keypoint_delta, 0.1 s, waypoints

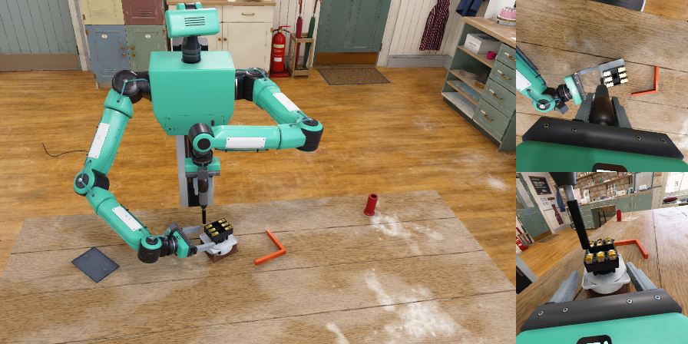R -142 1075 1081, 79 25 57, 59 0 -81, 90. L -140 875 1101, 0 100 1, 99 0 16, 34. Base. Camera 1166, 3 58 81, 100 -5 0

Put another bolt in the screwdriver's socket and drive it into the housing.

R532505521499503501499504501 L512510514489499498508499501 B500500500
